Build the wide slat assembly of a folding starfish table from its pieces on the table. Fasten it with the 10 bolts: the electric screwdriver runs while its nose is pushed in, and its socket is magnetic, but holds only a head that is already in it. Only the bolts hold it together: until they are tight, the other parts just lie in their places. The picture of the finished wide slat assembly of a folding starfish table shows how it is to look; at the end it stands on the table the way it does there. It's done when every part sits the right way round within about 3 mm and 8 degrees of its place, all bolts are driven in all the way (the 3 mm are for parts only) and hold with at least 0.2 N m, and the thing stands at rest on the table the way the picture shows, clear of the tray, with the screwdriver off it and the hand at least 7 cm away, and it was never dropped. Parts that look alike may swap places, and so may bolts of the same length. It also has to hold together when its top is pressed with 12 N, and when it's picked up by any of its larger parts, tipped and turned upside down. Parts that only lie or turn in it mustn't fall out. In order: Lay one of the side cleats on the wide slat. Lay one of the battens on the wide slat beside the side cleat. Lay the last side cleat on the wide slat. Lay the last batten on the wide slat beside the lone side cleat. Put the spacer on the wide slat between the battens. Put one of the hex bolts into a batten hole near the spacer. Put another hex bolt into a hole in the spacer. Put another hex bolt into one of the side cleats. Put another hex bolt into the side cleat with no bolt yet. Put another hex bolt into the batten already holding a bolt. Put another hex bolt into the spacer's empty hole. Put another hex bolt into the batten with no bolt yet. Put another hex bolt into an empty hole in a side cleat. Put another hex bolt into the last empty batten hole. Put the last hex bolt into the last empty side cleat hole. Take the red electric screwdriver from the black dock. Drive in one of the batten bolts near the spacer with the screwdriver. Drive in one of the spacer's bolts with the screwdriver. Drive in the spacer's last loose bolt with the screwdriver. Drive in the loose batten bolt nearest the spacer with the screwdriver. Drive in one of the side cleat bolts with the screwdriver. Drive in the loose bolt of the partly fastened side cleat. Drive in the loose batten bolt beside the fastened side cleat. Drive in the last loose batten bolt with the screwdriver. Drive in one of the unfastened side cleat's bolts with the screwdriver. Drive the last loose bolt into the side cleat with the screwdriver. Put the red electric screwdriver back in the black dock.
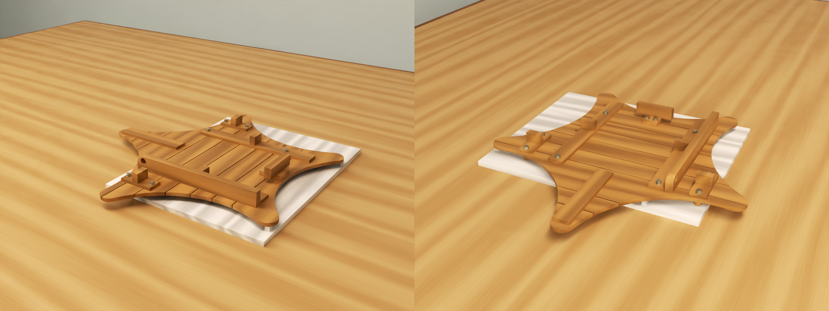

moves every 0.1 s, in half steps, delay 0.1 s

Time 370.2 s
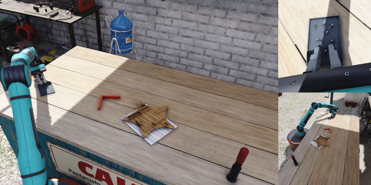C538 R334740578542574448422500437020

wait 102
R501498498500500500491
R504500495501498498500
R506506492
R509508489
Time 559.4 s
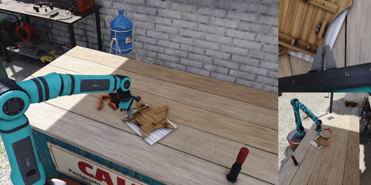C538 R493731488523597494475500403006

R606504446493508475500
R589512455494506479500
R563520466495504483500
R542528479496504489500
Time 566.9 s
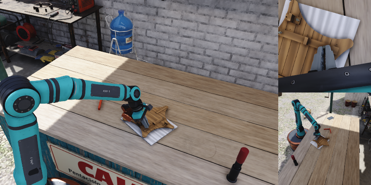C538 R516739476541590487469500405006

hold
hold
hold
hold
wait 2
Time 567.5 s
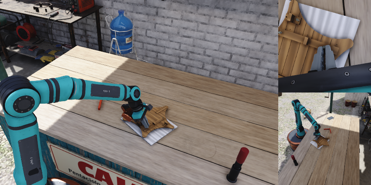C538 R516739476541590487468500405006

hold
hold
hold
hold
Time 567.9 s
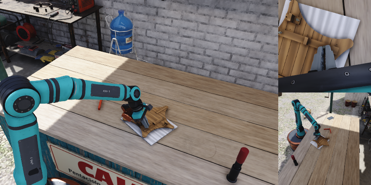C538 R516739476541590487468500405006

hold
hold
hold
hold
hold
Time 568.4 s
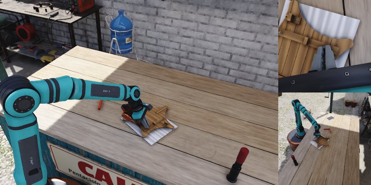C538 R516739476541590487468500405006

hold
hold
hold
hold
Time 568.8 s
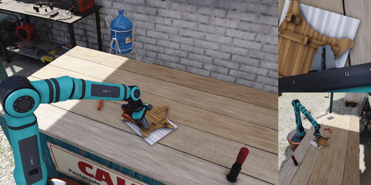C538 R516739476541590487468500405006

hold
hold
hold
hold
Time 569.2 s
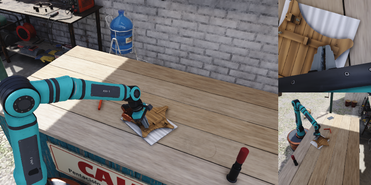C538 R516739476541590487468500405006

hold
hold
hold
hold
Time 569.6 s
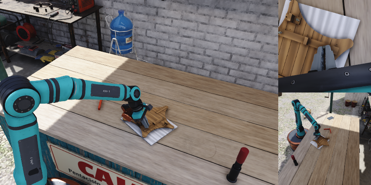C538 R516739476541590487468500405006

hold
hold
hold
hold
hold
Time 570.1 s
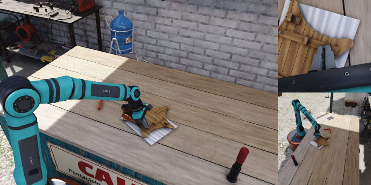C538 R516739476541590487468500405006

hold
hold
hold
hold
hold
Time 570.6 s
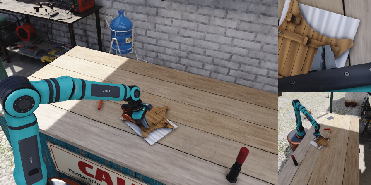C538 R516739476541590487468500405006

hold
hold
hold
hold
hold
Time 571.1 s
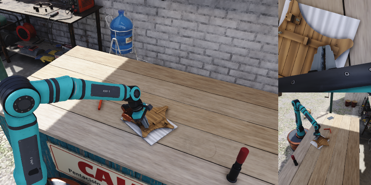C538 R516739476541590487468500405006

hold
hold
hold
hold
hold
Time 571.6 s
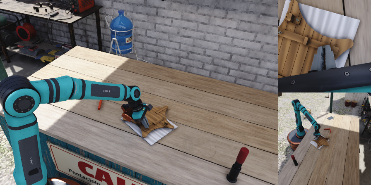C538 R516739476541590487468500405006

hold
hold
hold
hold
hold
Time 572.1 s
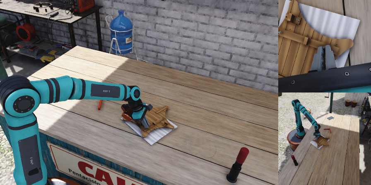C538 R516739476541590487468500405006

R500500500500500500500
R500496500
hold
hold
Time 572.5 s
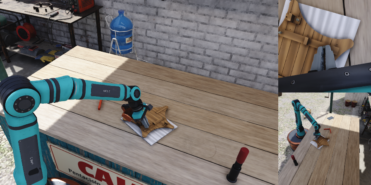C538 R517739476541590486469500405006

hold
R498498501
R498502501
R498504501
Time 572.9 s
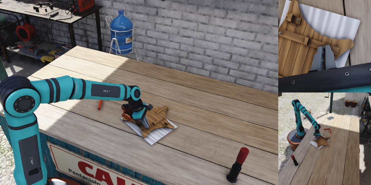C538 R517739476541590487469500405006

hold
R497500499
hold
hold
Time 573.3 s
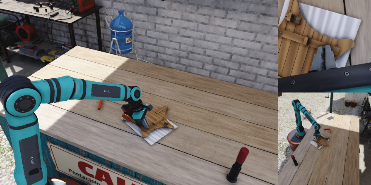C538 R517740476541590487468500405006

hold
hold
hold
hold
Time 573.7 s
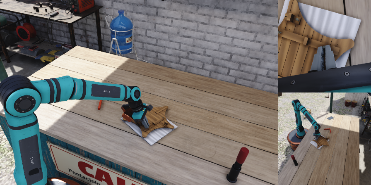C538 R517740476541590487469500405006

hold
hold
hold
hold
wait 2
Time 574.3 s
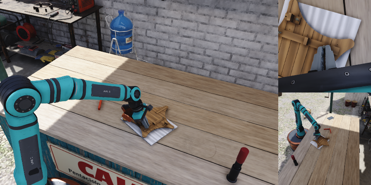C538 R517740476541590487468500405006

hold
hold
hold
hold
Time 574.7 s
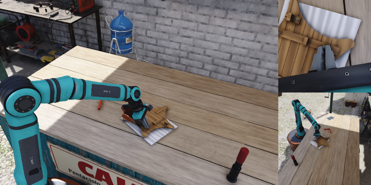C538 R517740476541590487468500405006

hold
hold
hold
hold
hold
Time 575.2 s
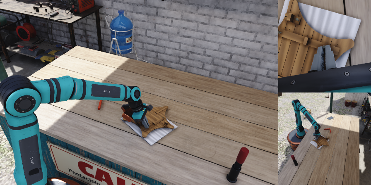C538 R517740476541590487468500405006

hold
hold
hold
hold
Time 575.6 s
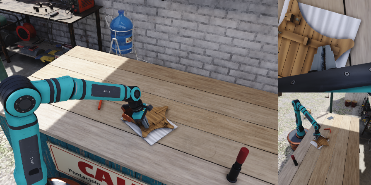C538 R517740476541590487469500405006

hold
hold
hold
hold
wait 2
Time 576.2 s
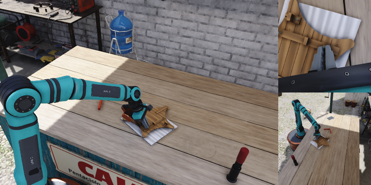C538 R517740476541590487468500405006

hold
hold
hold
hold
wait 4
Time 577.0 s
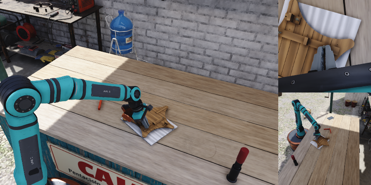C538 R517740476541590487468500405006

hold
hold
hold
hold
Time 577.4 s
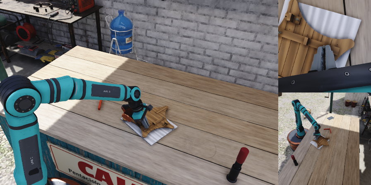C538 R517740476541590487469500405006

hold
hold
hold
hold
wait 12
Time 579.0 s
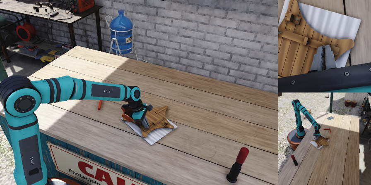C538 R517740476541590487469500405006

hold
R497498499499500498514
R497498499499500498505
hold
R498494501500500500500
R498490501
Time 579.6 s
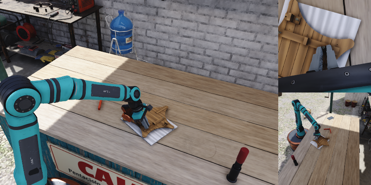C538 R517740476541590486468500405011

R494478502
R489466504501500502500
R477456512501502504500
R461452521504504507509
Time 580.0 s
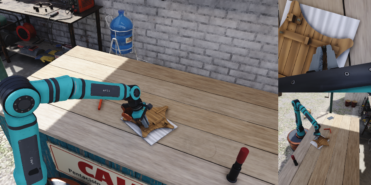C538 R516737477541590486468500405011

R439456531506506513500
R417464541508508518500
R396476549509508525500
R384486555510510528500
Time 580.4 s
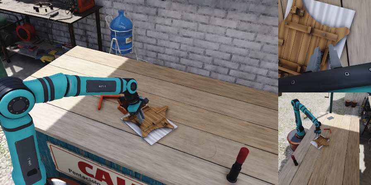C538 R507730481535593488466501406020

R375492560511510530500
R372494561514512529500
R370496563514512529500
R368498564515512529500
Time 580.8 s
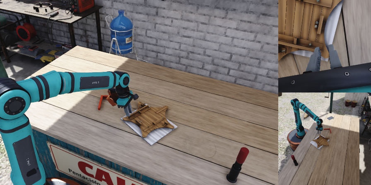C538 R488728491519598492460500408020

R368498563513510529500
R370496562515510531500
R368496563515512530500
R367496564516512530500
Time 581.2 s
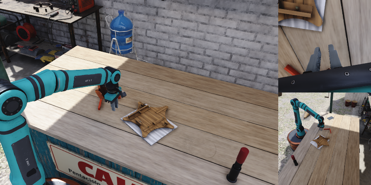C538 R466728502503600499454500411020

R364498569518512529500
R365498570518510527500
R368500568519512528500
R371502565518512529500
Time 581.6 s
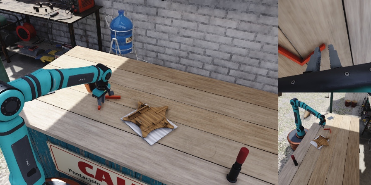C538 R444728513487599508448501415020

R373504564518512529500
R373506565519512528500
R373504566518510526500
R373502566521512527500
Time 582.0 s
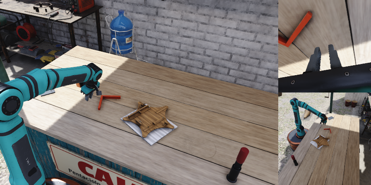C538 R422728525474595519442500418020

R374502565522512526500
R374504563522512526500
R377506564520510525500
R378512566520512525500
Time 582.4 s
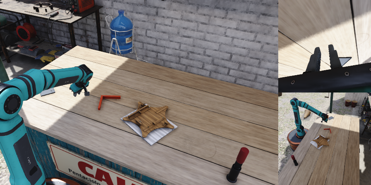C538 R404729534463588530437501422020

R378516567521512524500
R377518563522512526500
R377518561524510524500
R381520560523512522500
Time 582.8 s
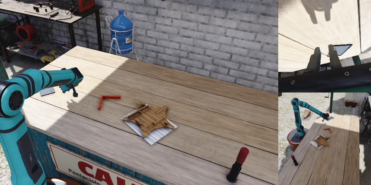C538 R383731546454579542432500426020

R387524559522512520500
R394526552520510520500
R412526543517508517500
R429524535515506514500
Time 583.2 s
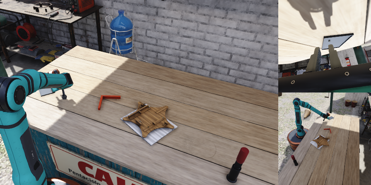C538 R361736557448565555427500431020

R453518525
R474514514506504505500
hold
R497502500
